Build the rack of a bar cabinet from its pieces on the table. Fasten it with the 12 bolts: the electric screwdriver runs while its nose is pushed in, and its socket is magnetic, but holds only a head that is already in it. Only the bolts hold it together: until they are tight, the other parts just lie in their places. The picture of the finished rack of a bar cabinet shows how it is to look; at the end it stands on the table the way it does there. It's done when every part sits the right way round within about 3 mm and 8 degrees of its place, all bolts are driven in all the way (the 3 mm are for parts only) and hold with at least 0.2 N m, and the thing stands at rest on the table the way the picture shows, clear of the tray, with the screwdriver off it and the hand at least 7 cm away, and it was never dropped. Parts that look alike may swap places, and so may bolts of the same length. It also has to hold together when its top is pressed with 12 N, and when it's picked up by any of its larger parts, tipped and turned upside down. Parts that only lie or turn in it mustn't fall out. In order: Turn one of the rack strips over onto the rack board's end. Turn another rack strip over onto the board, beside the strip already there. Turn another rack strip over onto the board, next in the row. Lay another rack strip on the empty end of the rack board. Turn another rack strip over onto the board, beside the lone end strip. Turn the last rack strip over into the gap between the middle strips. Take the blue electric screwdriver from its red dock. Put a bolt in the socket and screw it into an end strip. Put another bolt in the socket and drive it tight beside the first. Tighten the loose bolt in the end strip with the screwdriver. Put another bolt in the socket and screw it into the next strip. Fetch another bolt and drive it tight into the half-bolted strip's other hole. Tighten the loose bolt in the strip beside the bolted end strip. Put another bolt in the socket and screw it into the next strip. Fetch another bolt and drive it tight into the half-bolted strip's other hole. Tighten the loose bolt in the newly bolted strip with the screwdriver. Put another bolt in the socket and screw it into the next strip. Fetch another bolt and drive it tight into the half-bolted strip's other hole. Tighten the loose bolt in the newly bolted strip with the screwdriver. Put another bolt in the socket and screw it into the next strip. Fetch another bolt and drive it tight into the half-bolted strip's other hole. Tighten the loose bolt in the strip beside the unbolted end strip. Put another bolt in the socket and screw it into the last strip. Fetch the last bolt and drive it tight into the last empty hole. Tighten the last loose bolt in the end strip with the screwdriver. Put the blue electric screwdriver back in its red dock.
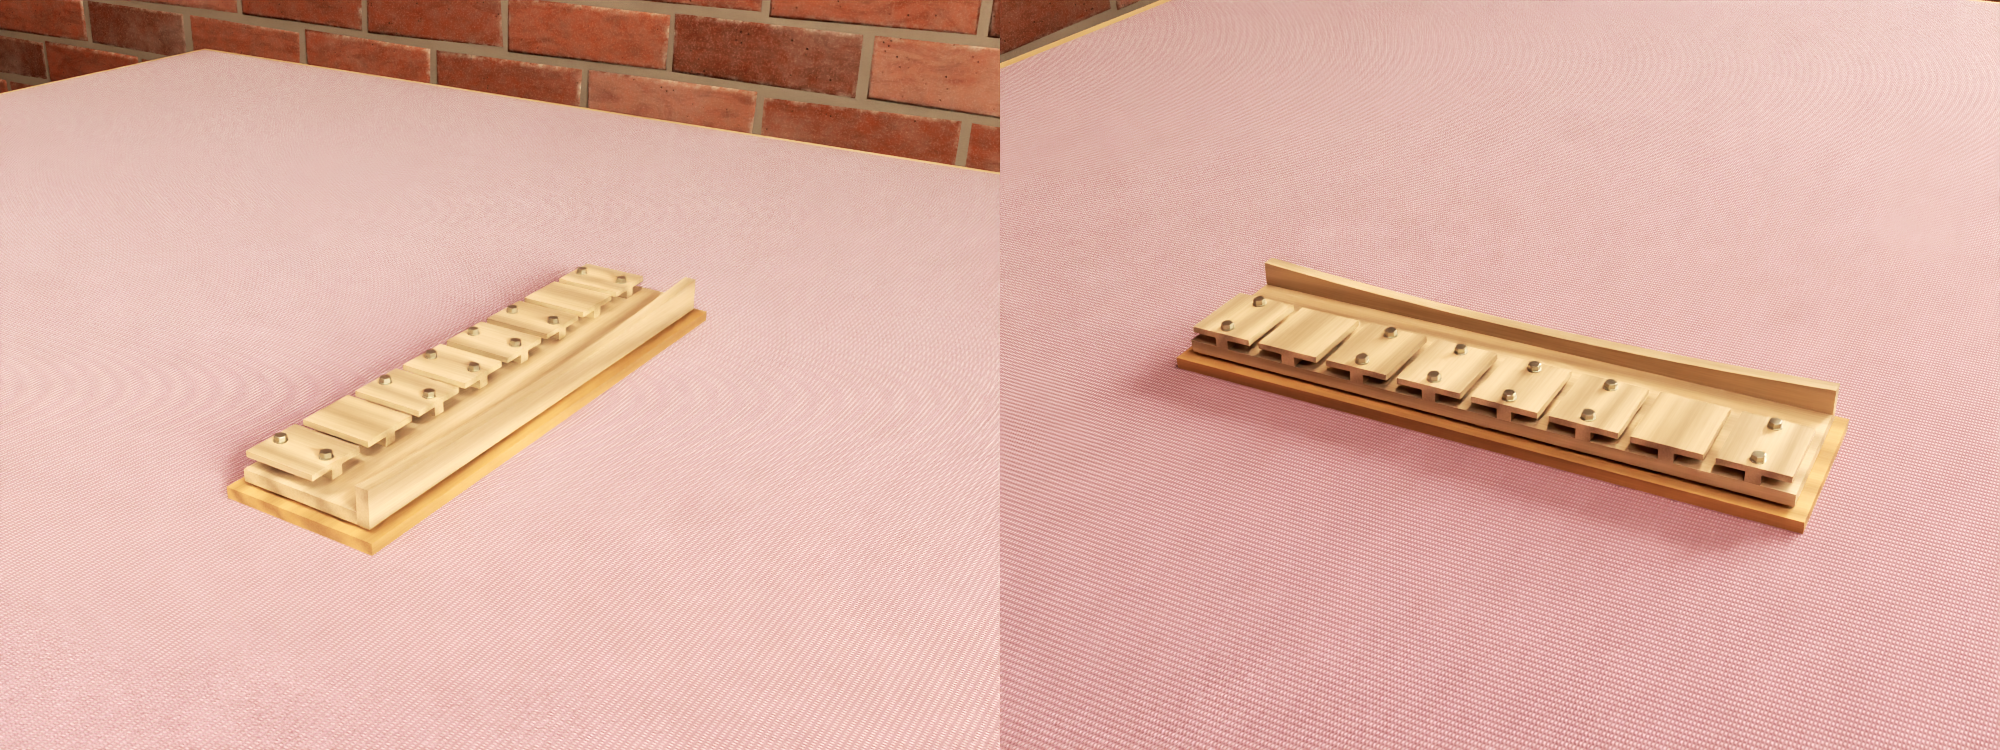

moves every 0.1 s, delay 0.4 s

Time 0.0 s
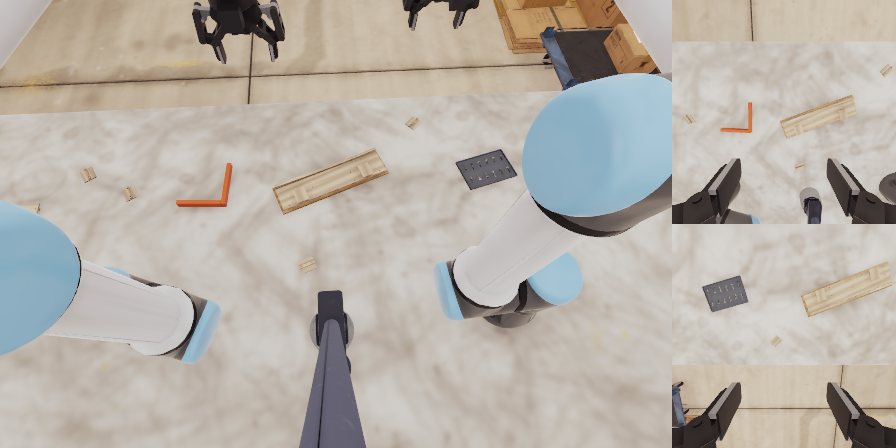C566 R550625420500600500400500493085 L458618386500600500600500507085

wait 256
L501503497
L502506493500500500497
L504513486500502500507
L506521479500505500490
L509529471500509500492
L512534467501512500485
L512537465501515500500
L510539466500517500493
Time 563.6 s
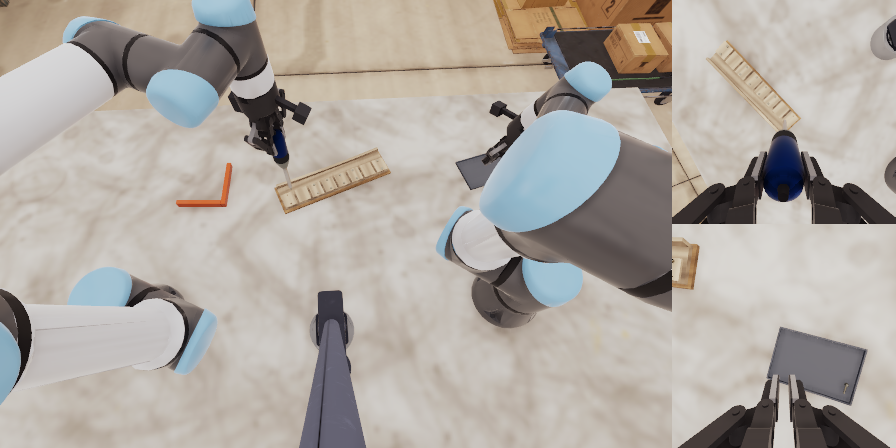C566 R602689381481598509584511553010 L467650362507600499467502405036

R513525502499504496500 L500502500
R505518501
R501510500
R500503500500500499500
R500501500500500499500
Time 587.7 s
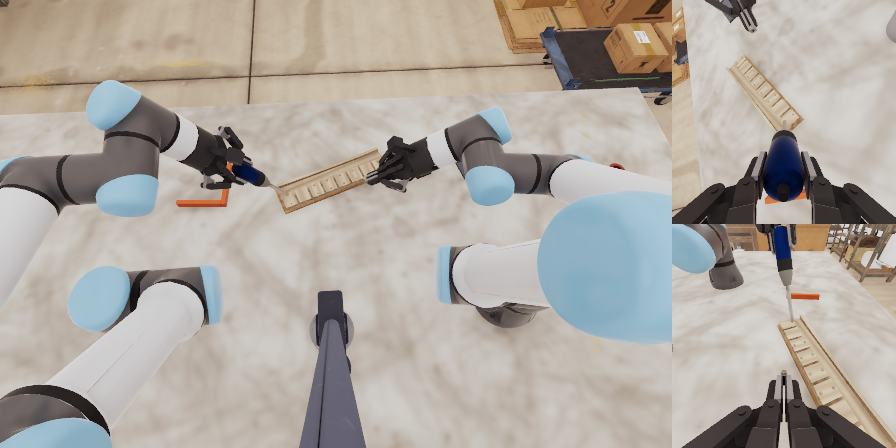C566 R520680360421561495493500600002 L448664354545588518475531408036

L533478503497501497500
L534478504496501497500
L535478504496501497500
L534480504497501496500
L534480504497501496500
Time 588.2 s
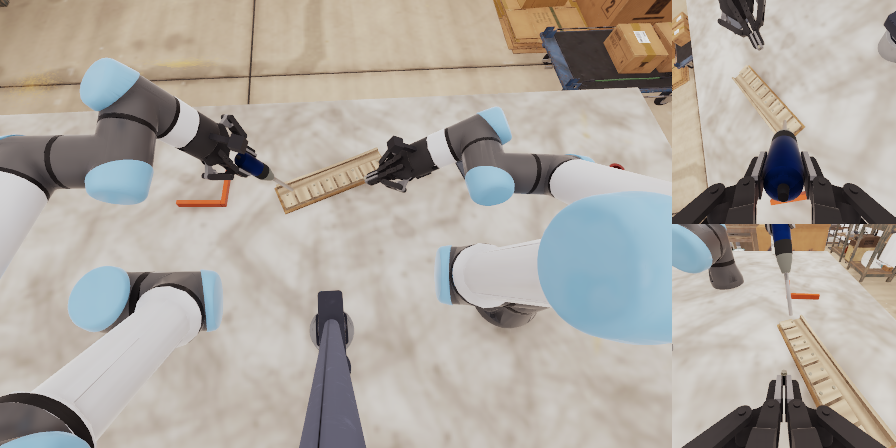C566 R520680360421561495493500600002 L454654354545588515474529408036

L534480503496501496500
L533479502496501497500
L532480503497501497500
L529485503498501497500
L524492502
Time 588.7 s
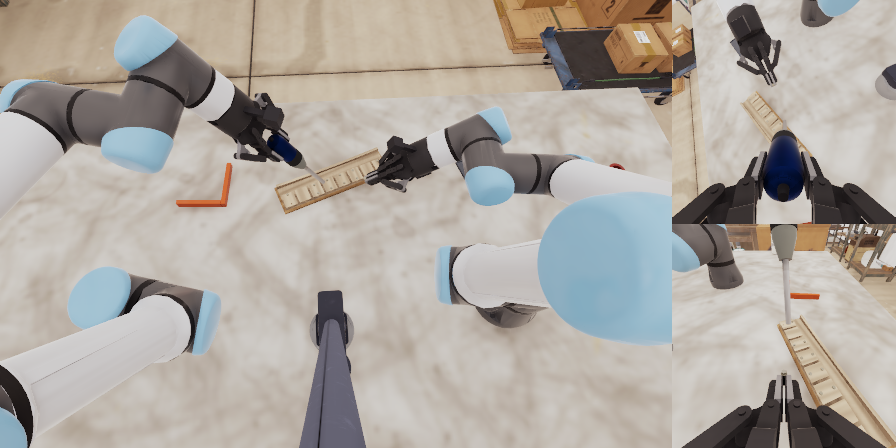C566 R520680360421561495493500600002 L473643356549587508473524407036

L516498501500500498500
L508503501
L503504501
hold
hold
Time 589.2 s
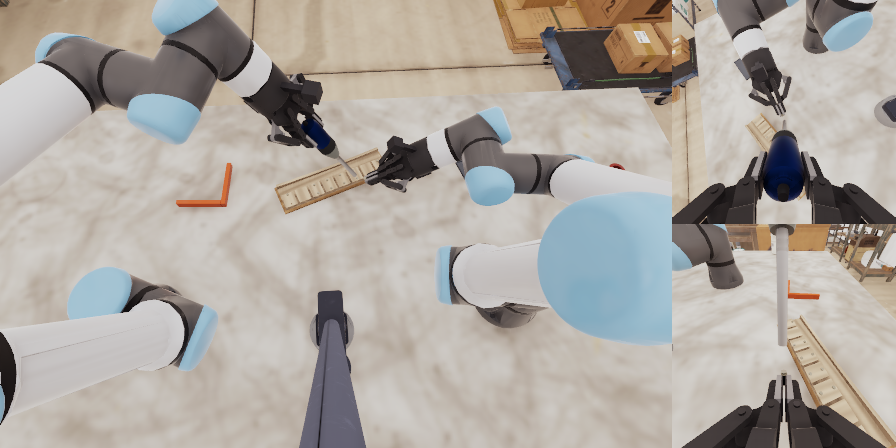C566 R520680359421561495493500600002 L489634357552585502472520406036

hold
hold
hold
hold
hold
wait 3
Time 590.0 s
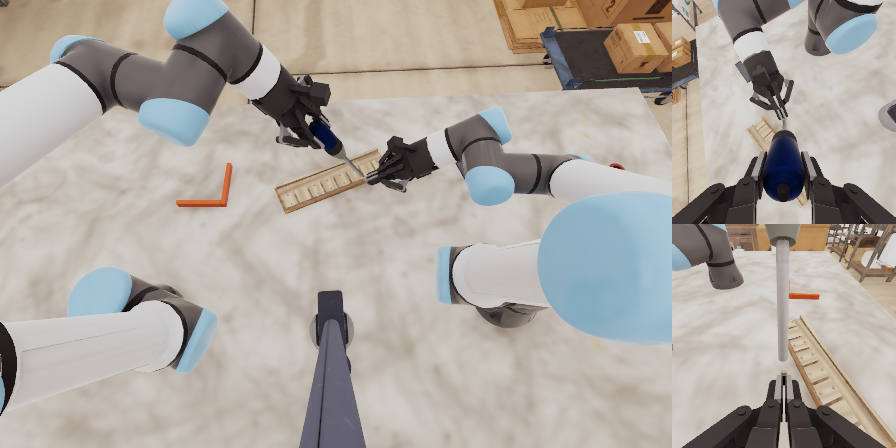C566 R520680360421561495493500600002 L492636357553585503473520406036

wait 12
L503502500
L505505501
L504505501
R500499500 L503503500500500500500
L502502500
L501502500
L501502500
L501503500
L502504500
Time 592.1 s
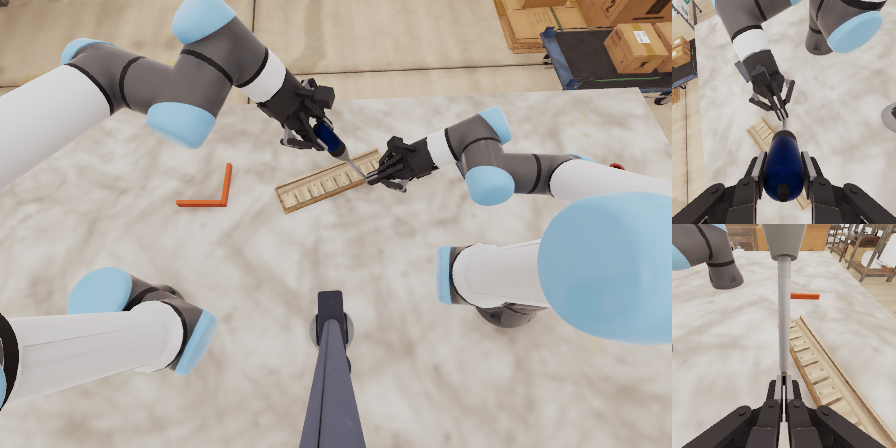C566 R520680359421561495493500600002 L494638358553585503473520406036

R500499500 L502505500
L502504500
L502503501
hold
hold
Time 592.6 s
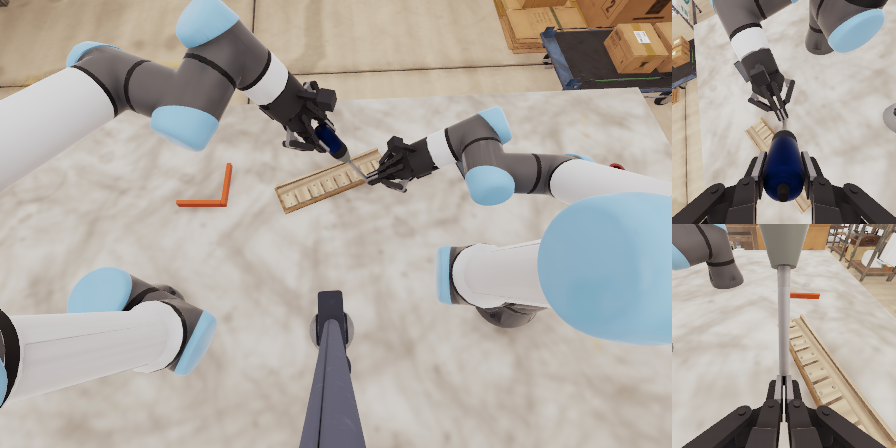C566 R521680359421561495493500600002 L494639358553585502473520406036

L499499499
L498497499
hold
hold
hold
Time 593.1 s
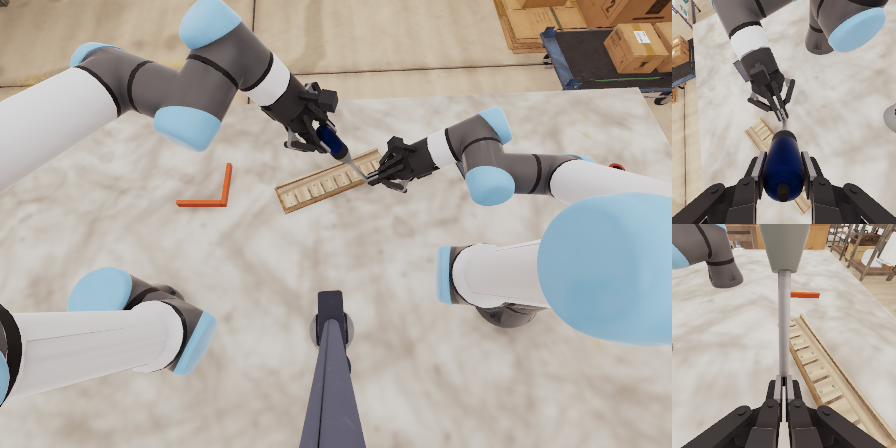C566 R521680359421561495494500600003 L495640358553585502472520406036

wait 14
R499500500500500500504
hold
R501500500
R503498500
R505496500 L499499500
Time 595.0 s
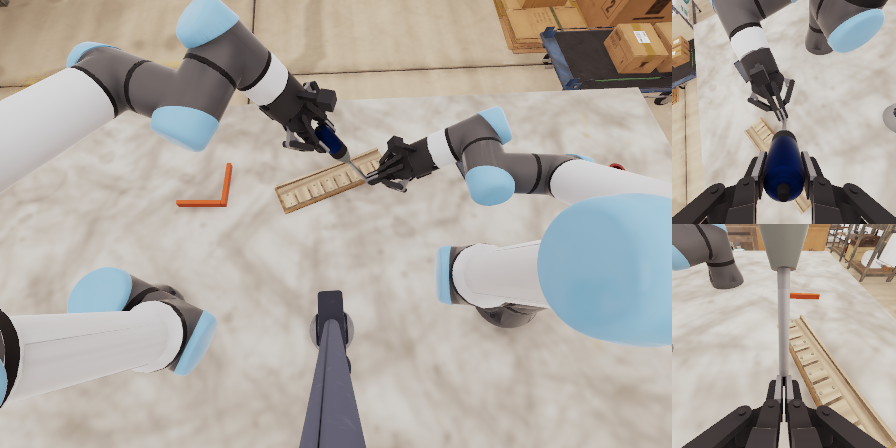C566 R520680359421561495493500600002 L494639358553585502473520406036

R507494500 L495500500
R510493502 L491502500500500500500
R518491506500500498500 L486503500500500503500
R527489511500500496500 L482504498499500506500
R535488517500499492500 L480504498499500509500
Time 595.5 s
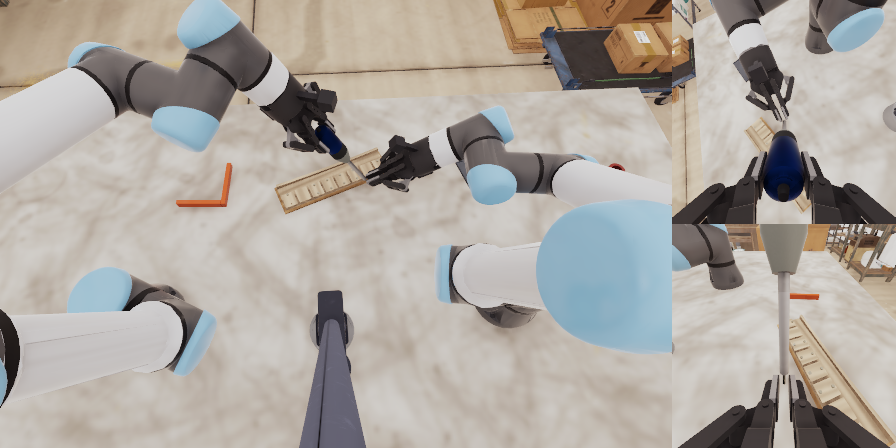C566 R521679359421561495493500600010 L494640358553585502473520406036

R541488521500499488500 L479504499499500512500
R542489523500500486500 L480504499499500514500
R542490524500500484500 L481505498499500515500
R544490525500499483500 L482506499499500515500
R544489525501499483500 L483507499499500515500
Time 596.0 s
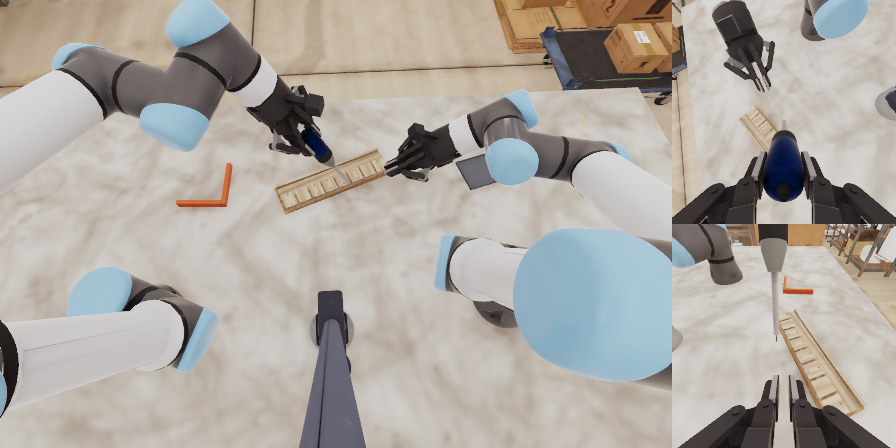C566 R534673364424565496494499600010 L486642357546589502471517406036

R544489526501500483500 L481510499499500514500
R543489526501500484500 L481513498500500512500
R539489523500500487500 L486517499500500509500
R534490520500500489500 L491518500500500506500
R524493514500500493500 L496515500
